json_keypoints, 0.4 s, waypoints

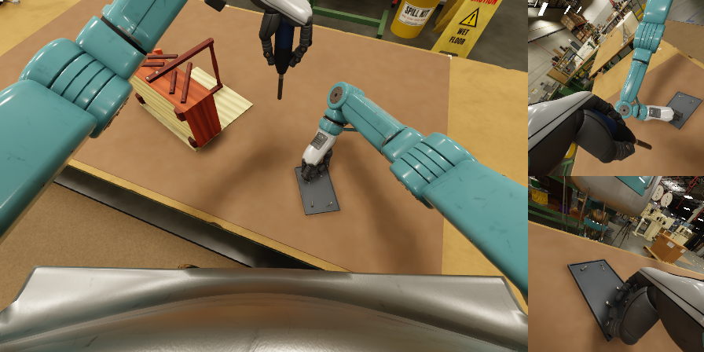R 445 -146 759, -20 -15 -97, -60 80 0, 4, tips 17 33 107, 18 62 108, 7 43 74. L 549 -35 1059, 5 -3 -100, -1 100 -3, 25, tips 18 -18 124, 24 -59 125, 6 -57 125. Base. Camera 127 2 1356, 46 1 -89, 2 -100 0
{"right": {"points": [469.0, -127.1, 875.1, 451.8, -155.2, 759.0, 437.2, -135.8, 759.0], "thumb": [17.5, 33.2, 106.6], "index": [17.9, 61.6, 108.4], "middle": [6.5, 43.5, 73.9]}, "left": {"points": [543.1, -31.2, 1179.2, 548.7, -12.4, 1058.7, 549.3, -57.2, 1060.1], "thumb": [18.4, -17.9, 124.5], "index": [24.5, -58.5, 124.8], "middle": [5.5, -56.8, 125.2]}, "base": [0.0, 0.0, 0.000]}

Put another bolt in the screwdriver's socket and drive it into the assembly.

{"right": {"points": [467.7, -128.3, 870.8, 449.4, -155.9, 754.9, 436.2, -138.2, 754.9], "thumb": [17.5, 34.0, 105.2], "index": [17.9, 58.2, 106.9], "middle": [6.5, 43.7, 73.4]}, "left": {"points": [543.4, -31.5, 1180.1, 549.1, -20.0, 1059.9, 549.4, -49.9, 1060.8], "thumb": [18.5, -32.1, 122.3], "index": [22.8, -51.5, 122.2], "middle": [5.4, -48.8, 121.1]}}
